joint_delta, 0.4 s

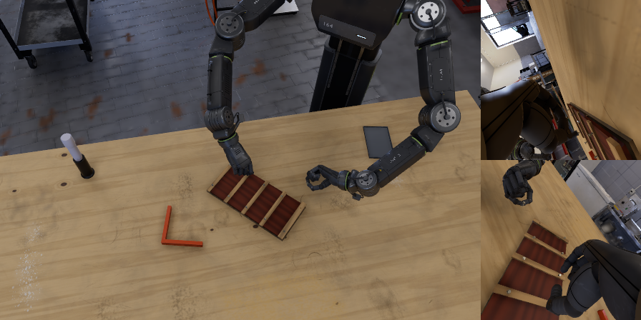R joints 76 24 -98 52 120 -46 -57, 633 -100 122, 0 0 -100, 36 93 0, 12, tips 14 22 90, 14 56 92, 5 36 62, -8 34 55, -18 33 50. L joints 43 37 -69 66 -40 51 -1, 544 97 63, 66 -62 -42, 70 71 6, 0, tips 15 -33 91, 16 -43 92, 5 -36 59, -9 -34 52, -18 -33 47. Torso joints 772. Base. Camera 1222 223 1200, -48 -27 -84, -50 87 1

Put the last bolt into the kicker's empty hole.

R496496506485506493487500t500500500i501501500m500500500r500500500l500500500 L503494498492498501502500t500498500i500501499m500500500r500500500l500500500 B523465542
